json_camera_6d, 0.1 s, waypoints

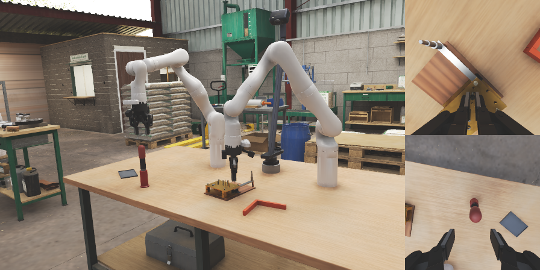R -304 -20 1600, 5 98 18, -87 -4 49, 62. L 144 186 1469, 4 98 17, -2 17 -98, 8. Camera 1297, -5 -98 -18
{"right": {"position": [-0.304, -0.020, 1.600], "rotation": [-0.488, 0.179, -0.854, -0.871, -0.041, 0.489], "gripper": 0.062}, "left": {"position": [0.144, 0.186, 1.469], "rotation": [0.999, -0.033, -0.024, -0.017, 0.174, -0.985], "gripper": 0.008}}

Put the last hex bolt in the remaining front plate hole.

{"right": {"position": [-0.303, -0.020, 1.600], "rotation": [-0.491, 0.178, -0.853, -0.869, -0.036, 0.493], "gripper": 0.062}, "left": {"position": [0.144, 0.188, 1.470], "rotation": [0.999, -0.033, -0.024, -0.017, 0.174, -0.985], "gripper": 0.000}}
